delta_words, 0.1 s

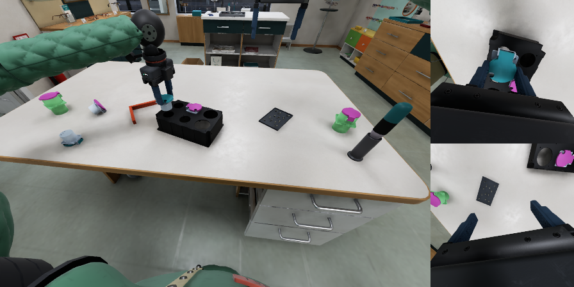R 179 115 580, 1 100 0, -99 1 12, 110. L -186 303 532, 0 100 0, 41 0 91, 51. Base. Camera 449, 0 72 70, 100 0 0

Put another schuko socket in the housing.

R right 0 L down 6 tipaway 0 close 10 B500500500
